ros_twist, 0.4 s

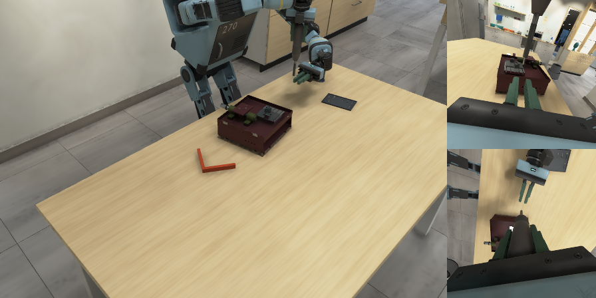R 471 -27 1136, 1 0 -100, 87 49 1, 36. L 468 15 924, -2 -99 -12, -100 2 1, 13. Base. Camera 1332 -1324 1768, -55 55 -62, 71 70 0

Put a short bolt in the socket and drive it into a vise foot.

right_twist: {linear: {x: 0.069, y: -0.199, z: -0.040}, angular: {x: 0.00, y: 0.00, z: 0.00}}
right_gripper: {position: 0.000}
left_twist: {linear: {x: 0.090, y: 0.183, z: -0.084}, angular: {x: 1.03, y: 0.22, z: 0.09}}
left_gripper: {position: 0.013}
cmd_vel: {linear: {x: 0.000, y: 0.000}, angular: {z: 0.000}}
